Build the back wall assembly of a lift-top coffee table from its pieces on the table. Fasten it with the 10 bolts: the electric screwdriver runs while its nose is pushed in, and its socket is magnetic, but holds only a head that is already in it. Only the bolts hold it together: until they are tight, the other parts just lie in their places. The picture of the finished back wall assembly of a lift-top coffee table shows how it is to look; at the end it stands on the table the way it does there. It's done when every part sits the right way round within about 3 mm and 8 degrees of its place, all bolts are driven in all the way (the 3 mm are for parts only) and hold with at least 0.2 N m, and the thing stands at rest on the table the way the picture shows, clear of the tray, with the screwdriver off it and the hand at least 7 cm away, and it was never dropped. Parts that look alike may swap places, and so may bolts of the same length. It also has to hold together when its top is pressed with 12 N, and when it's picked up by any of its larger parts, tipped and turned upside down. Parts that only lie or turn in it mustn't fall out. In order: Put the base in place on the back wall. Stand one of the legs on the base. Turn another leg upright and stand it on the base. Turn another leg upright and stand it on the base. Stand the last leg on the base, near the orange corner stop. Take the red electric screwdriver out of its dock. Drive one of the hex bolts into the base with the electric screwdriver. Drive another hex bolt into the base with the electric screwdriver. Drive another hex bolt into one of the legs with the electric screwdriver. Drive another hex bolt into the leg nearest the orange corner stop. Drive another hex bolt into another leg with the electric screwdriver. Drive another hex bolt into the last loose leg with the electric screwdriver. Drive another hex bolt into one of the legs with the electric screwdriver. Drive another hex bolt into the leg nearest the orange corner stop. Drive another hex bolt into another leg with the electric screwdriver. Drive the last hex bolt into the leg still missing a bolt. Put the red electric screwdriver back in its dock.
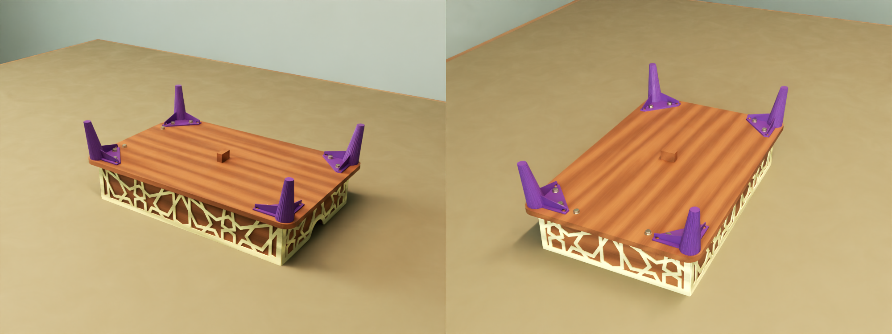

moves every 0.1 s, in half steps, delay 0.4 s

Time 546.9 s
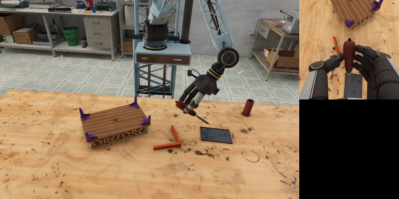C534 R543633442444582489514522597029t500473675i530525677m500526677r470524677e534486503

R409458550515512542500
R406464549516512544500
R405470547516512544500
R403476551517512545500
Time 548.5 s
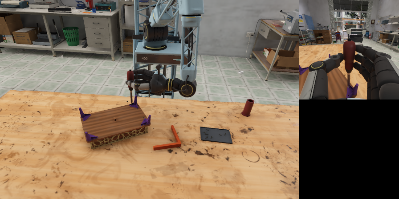C534 R480619475403503526526505596029t500473675i530525677m500526677r470524678e539505485

hold
hold
hold
hold
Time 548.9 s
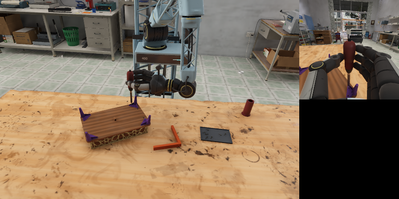C534 R480619474403502526526504596029t500473675i530525677m500526677r470524678e539506484

hold
hold
hold
hold
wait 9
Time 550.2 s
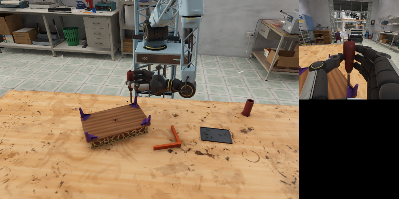C534 R480619474403502526526504596029t500473675i530525677m500526677r470524678e539505484

hold
hold
hold
hold
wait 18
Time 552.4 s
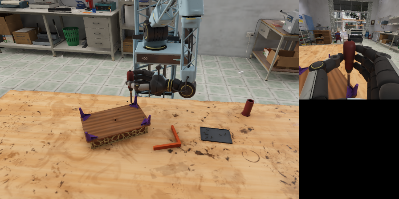C534 R480619474403502526526504596029t500473675i530525677m500526677r470524678e539505484

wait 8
Ri500490497
hold
hold
hold
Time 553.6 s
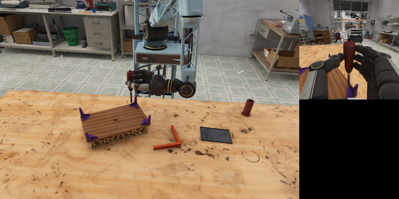C534 R480619474403502526526504596029t500473675i530525677m500526677r470524678e539505484

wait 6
R500502500
R500504500
R500504500
R501504502
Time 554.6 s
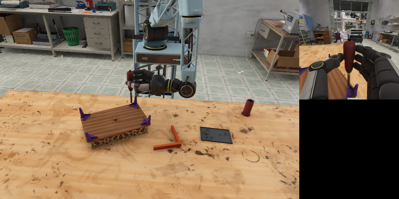C534 R480619474403502526526504596029t500473675i530525677m500526677r470524678e539505484

R499504503
R499506503
R496504502
R496504502m500490498
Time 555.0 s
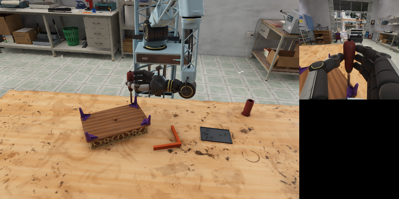C534 R480620474403502526526504596029t500473675i530525677m500526677r470524678e539506484

R496504502
R498504501
R498504501r500489496
Rm500490497
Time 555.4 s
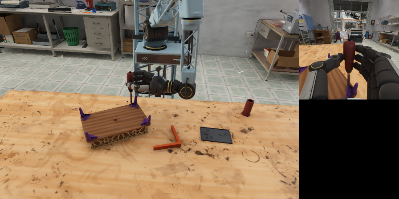C534 R480621475403502526526504596029t500473675i530525677m500526677r470524678e539507483

R500502500
R502504499
R502504499
R502504499
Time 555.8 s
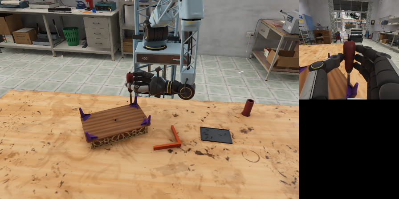C534 R479622475403502526526504596029t500473675i530525677m500526678r470524678e539508482

R500502500
R500504500
R500504500
R500506500
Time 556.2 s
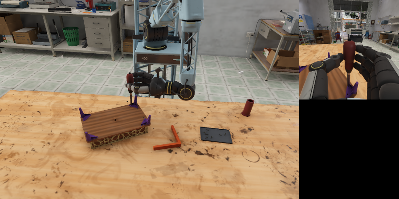C534 R479623475403502526526504596029t500473675i530525677m500526678r470524677e539509482

R500498500
hold
hold
Rr500490497
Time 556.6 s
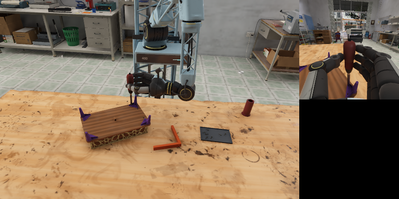C534 R479624475403502526526504596029t500473675i530525677m500526678r470524677e539509481

hold
hold
hold
hold
hold
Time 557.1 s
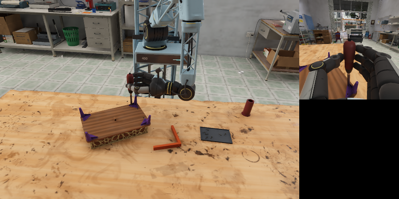C534 R479623475403502526526504596029t500473675i530525677m500526678r470524677e539509482

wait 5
R500502500
hold
R500504500
R500506500
R500506500
R502506499
hold
hold
hold
R499504503
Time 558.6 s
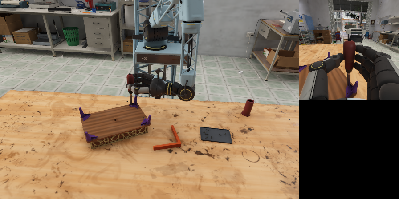C534 R479624475403502526526504596029t500473675i530525677m500526678r470524677e540509481

hold
hold
hold
R499504498
